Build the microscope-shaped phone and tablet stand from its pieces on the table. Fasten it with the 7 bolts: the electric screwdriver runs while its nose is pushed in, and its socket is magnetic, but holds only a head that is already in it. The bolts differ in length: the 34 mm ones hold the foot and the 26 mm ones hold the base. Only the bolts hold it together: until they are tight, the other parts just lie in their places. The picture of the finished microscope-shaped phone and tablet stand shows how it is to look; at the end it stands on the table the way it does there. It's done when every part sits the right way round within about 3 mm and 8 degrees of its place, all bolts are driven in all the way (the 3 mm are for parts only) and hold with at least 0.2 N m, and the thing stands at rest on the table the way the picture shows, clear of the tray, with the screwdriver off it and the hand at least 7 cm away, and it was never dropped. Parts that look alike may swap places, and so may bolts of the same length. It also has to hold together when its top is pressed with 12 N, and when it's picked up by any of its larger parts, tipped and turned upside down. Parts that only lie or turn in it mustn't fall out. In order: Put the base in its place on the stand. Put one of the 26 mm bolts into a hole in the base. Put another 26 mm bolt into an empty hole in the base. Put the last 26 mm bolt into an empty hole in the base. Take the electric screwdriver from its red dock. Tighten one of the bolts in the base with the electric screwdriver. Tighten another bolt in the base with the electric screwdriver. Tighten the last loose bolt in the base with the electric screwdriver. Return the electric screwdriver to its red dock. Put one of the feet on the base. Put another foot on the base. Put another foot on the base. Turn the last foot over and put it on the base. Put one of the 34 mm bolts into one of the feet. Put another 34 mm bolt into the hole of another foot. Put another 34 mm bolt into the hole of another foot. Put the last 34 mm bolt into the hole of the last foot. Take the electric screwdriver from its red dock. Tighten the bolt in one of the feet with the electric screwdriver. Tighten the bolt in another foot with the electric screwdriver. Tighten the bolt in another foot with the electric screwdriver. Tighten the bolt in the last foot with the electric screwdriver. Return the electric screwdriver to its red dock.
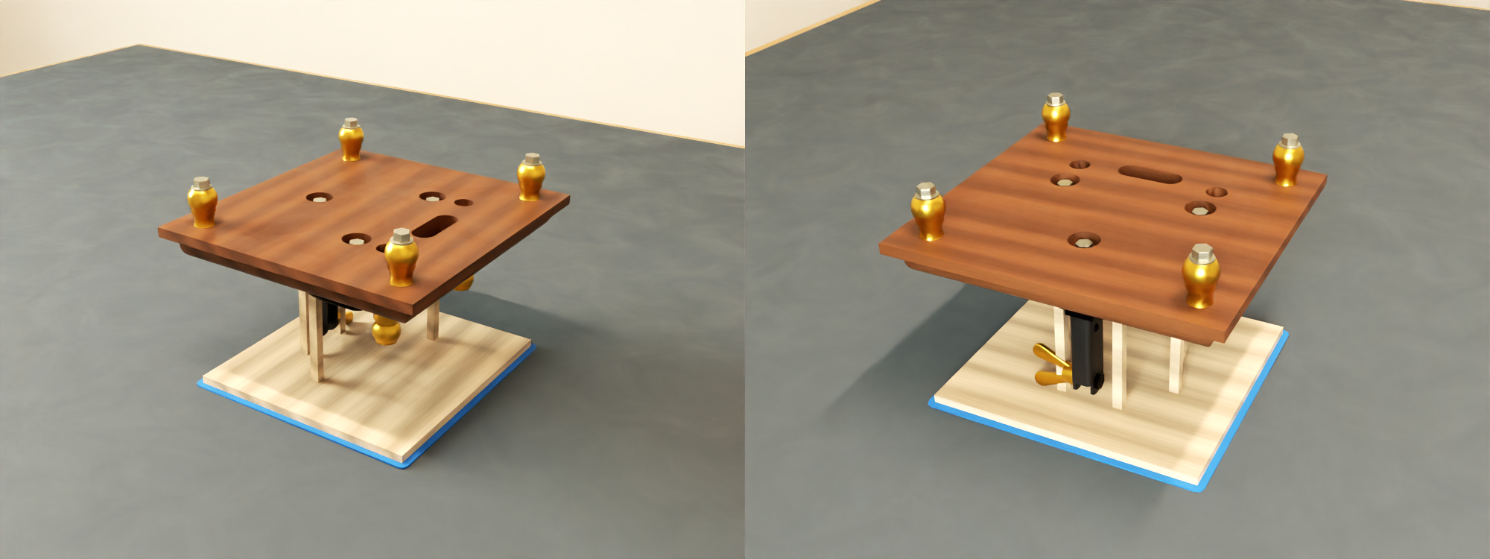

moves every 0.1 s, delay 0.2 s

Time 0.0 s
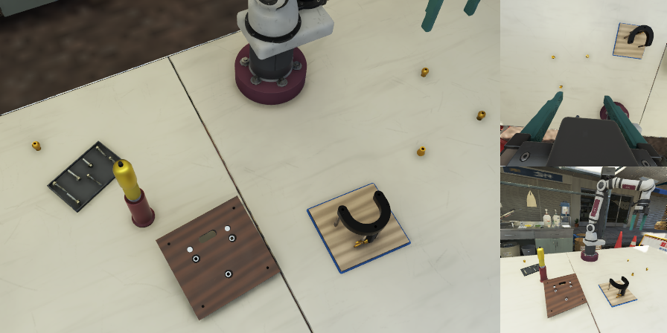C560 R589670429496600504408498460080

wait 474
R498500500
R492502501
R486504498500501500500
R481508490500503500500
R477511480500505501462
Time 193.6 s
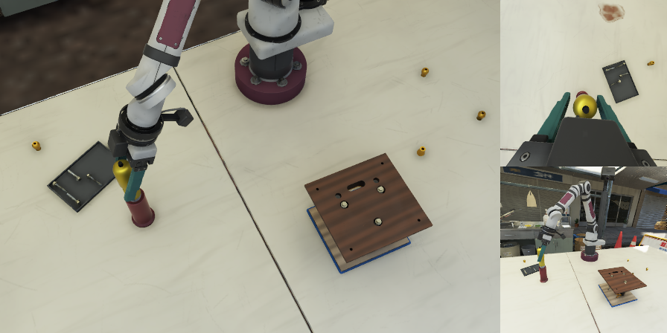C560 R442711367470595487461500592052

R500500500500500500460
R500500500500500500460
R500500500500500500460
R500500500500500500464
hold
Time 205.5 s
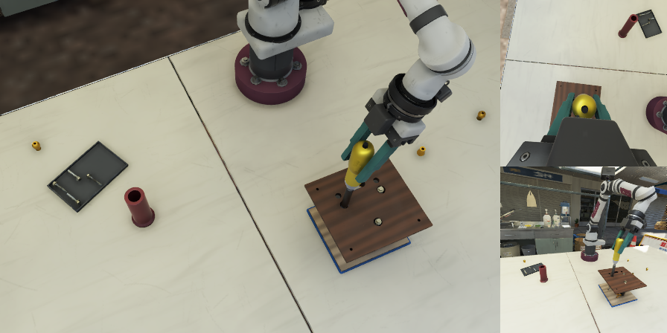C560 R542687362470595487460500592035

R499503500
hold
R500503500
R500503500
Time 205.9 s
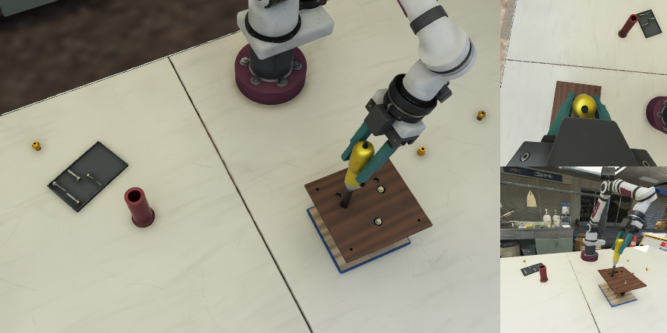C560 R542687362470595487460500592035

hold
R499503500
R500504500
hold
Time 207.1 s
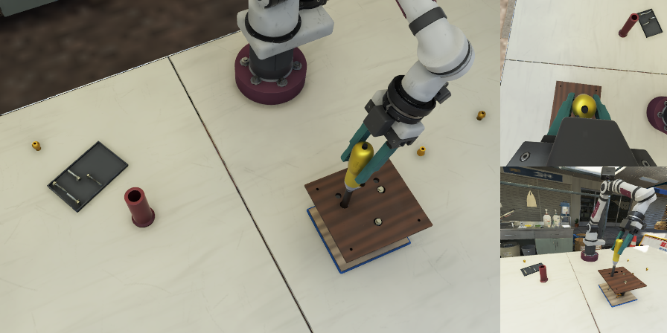C560 R542688362470595487460500592035

hold
hold
R499503500
R499504500
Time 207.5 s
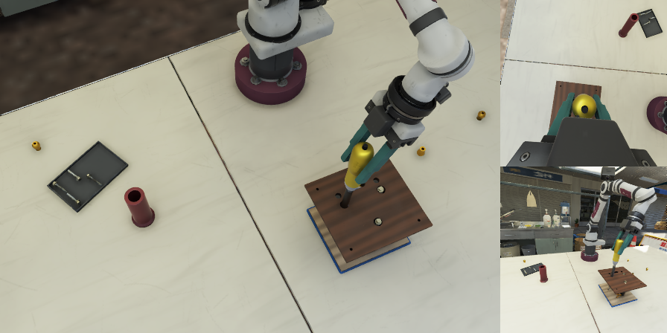C560 R542688362470595487461500592035

hold
R500503500
hold
hold
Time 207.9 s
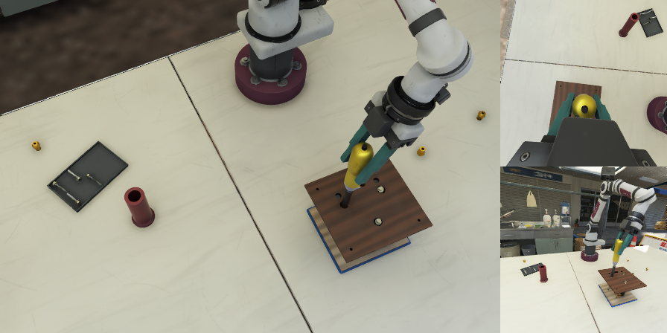C560 R542688362470595487460500592035

R499504500
hold
hold
hold
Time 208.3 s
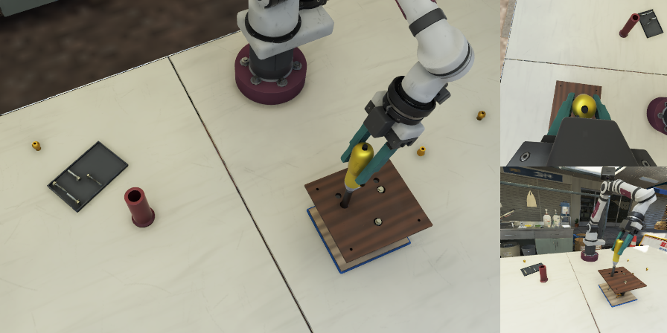C560 R542688362470595487460500592035

hold
hold
hold
R500504500
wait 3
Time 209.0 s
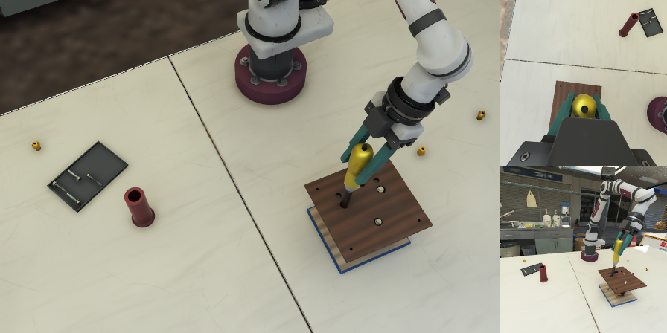C560 R542688362470595487460500592035

hold
hold
hold
hold
hold
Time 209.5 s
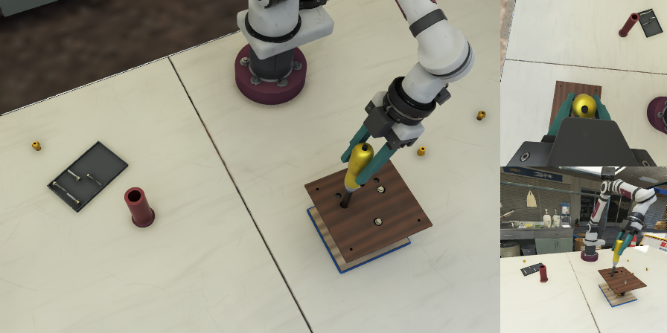C560 R542688362470595487460500592035

hold
hold
hold
hold
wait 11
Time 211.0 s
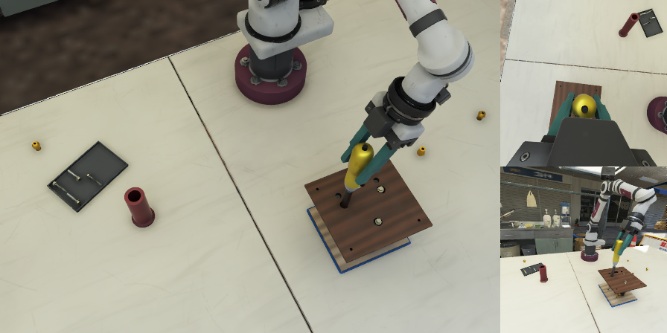C560 R542688362470595487460500592035

hold
hold
hold
hold
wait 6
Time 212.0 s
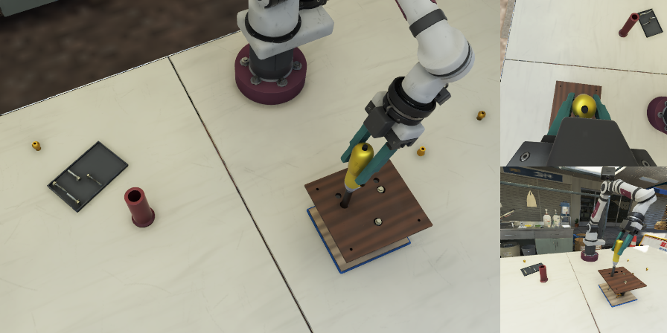C560 R542688362470595487460500592035

hold
hold
hold
hold
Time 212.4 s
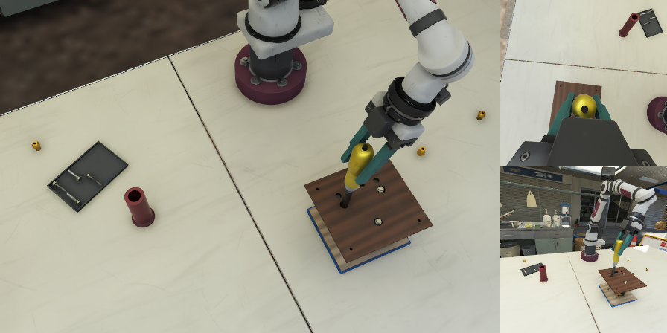C560 R542688362470595487460500592035

hold
hold
hold
hold
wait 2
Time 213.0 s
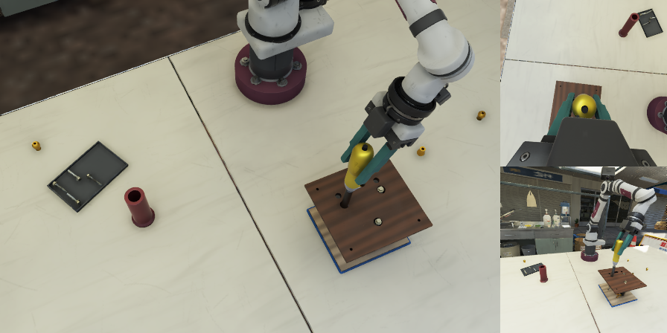C560 R542688362470595487460500592035

hold
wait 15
R499500500
R499493501
R503484498
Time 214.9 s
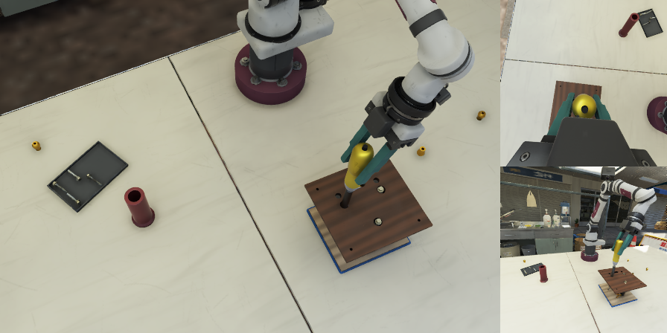C560 R542688362470595487460500592035

R511475493
R521475487
R530486482
R532496482
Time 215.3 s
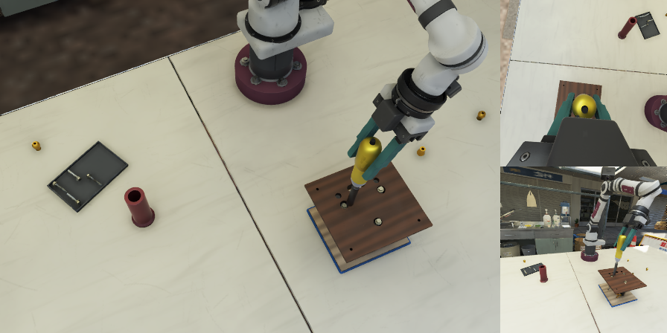C560 R544681360470595488461499592035

R526503486
R516506491
R507509496
R502507499
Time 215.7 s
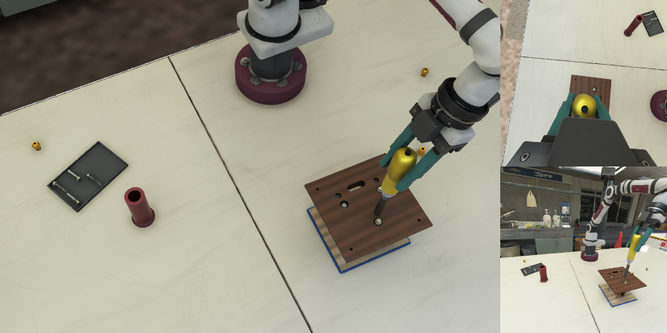C560 R556680354470595488461499592035

hold
hold
hold
hold
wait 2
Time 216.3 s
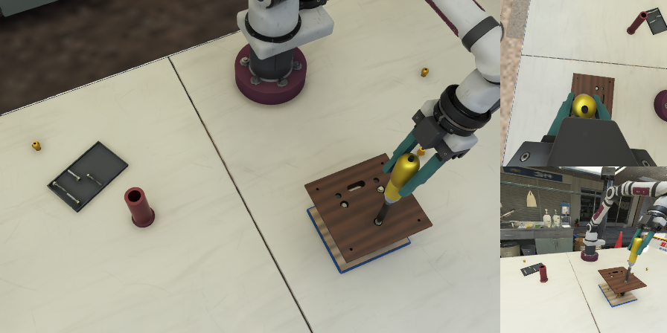C560 R557682354470595487461500592035

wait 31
R500500500
R500502500
R500503500
R500502500
R500501500
R500502500
R501503500
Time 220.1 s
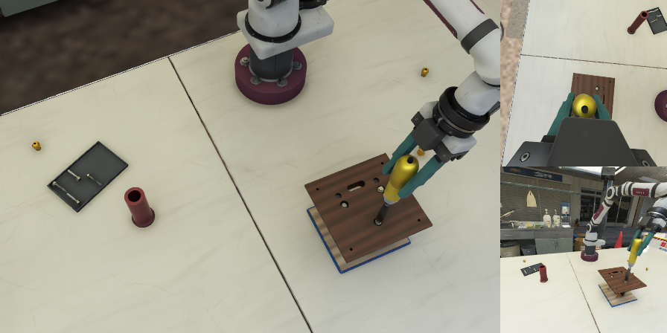C560 R557683353470595487460500592035

R501504500
R500503500
R500504500
R500505500
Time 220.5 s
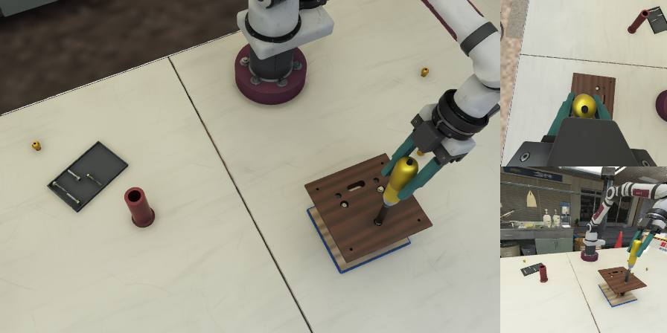C560 R557685353470594487461500592035

hold
hold
hold
R500502500
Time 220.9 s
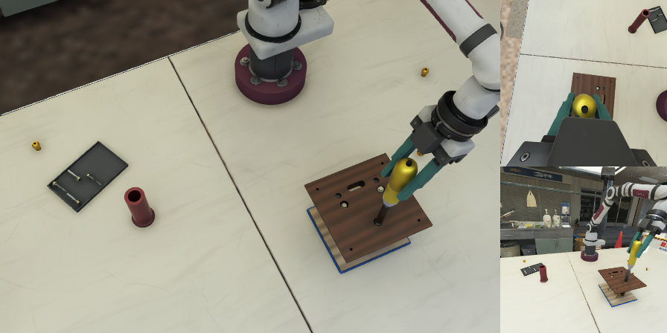C560 R557685353470594488460499592035

R500504500
hold
R500503500
R500503500
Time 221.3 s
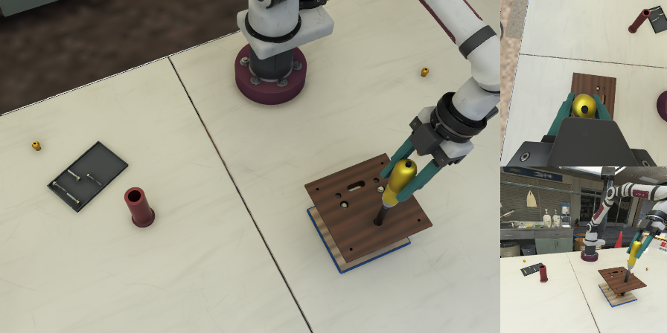C560 R557686353470594487460500592035

R500504500
hold
R500504500
hold
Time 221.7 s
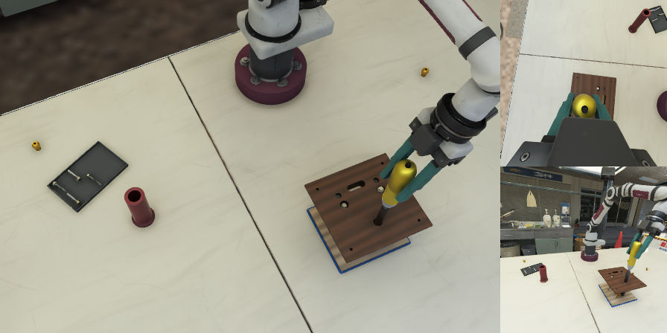C560 R557687353470594487460500592035

hold
R500504500
hold
R500504500
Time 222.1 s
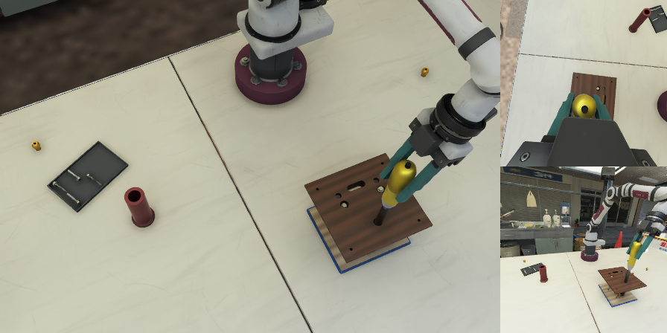C560 R557687353470594487460500592035

hold
R500504500
hold
R500504500
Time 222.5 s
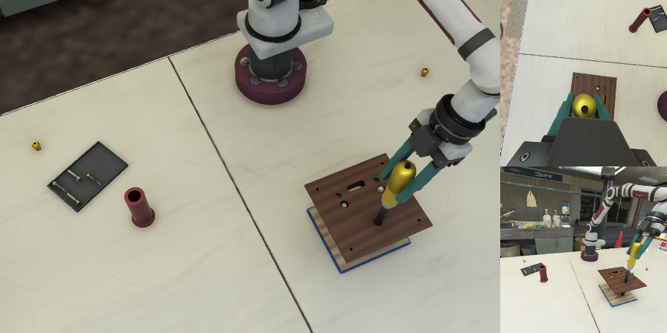C560 R557687353470594487460500592035

hold
R500504500
hold
R500504500
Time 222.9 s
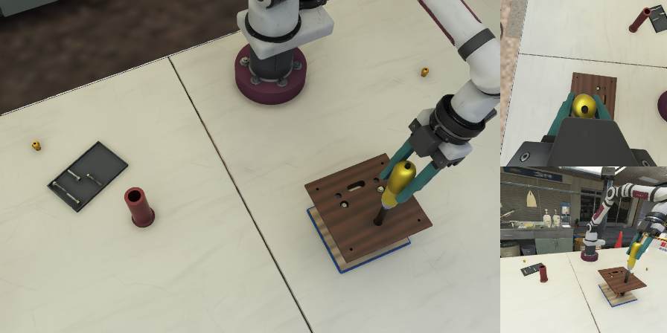C560 R557687353470594487460500592035

hold
R500504500
hold
R500504500
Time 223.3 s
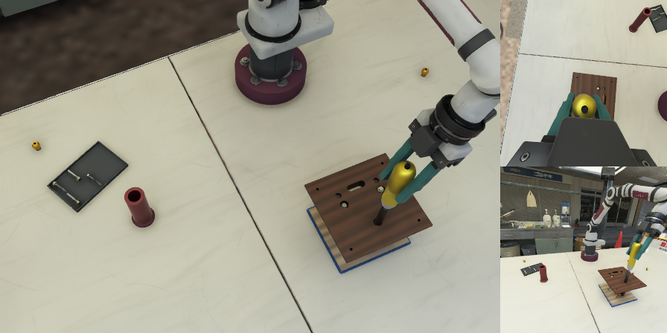C560 R557688353470594487460500592035

hold
R500504500
hold
R500504500
